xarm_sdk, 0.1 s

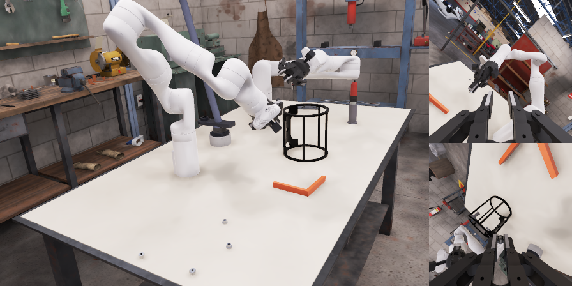R 408 -283 228, 0 79 -61, -63 -47 -62, 10. L 375 -102 347, 0 -100 0, -71 0 70, 26. Camera 917 -1345 588, -54 77 -34, 83 55 -8
right.set_servo_cartesian([407.5, -283.0, 228.3, -134.6, 30.1, -26.4])
right.set_gripper_position(101)
left.set_servo_cartesian([375.1, -102.3, 346.7, 90.2, -45.6, -0.2])
left.set_gripper_position(260)

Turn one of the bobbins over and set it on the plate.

right.set_servo_cartesian([396.5, -253.2, 268.5, -120.7, 36.9, -19.6])
right.set_gripper_position(0)
left.set_servo_cartesian([375.3, -102.2, 345.3, 90.0, -45.1, -0.1])
